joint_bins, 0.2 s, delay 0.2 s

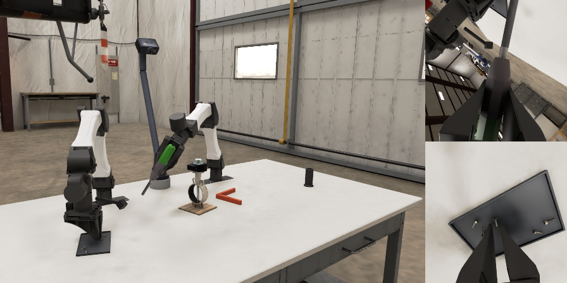R joints -31 23 101 56 89 100, 399 -450 19, 1 1 -100, 76 -65 0, 12. L joints 57 28 80 2 92 34, 380 -224 199, 54 -77 -34, 57 64 -52, 30. Camera 1438 -815 511, -77 61 -17, 62 79 2

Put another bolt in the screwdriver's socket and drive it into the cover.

128 128 128 128 128 130 42 128 128 128 128 128 128 69
